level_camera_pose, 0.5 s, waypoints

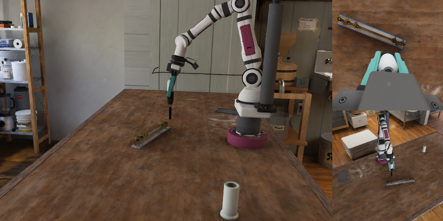R 23 279 1385, -22 97 0, 16 3 99, 30. Camera 470, 1 25 97, 100 -2 0
R506570596478597500516503599030

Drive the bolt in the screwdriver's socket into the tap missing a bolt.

R502574613478597504525502597027
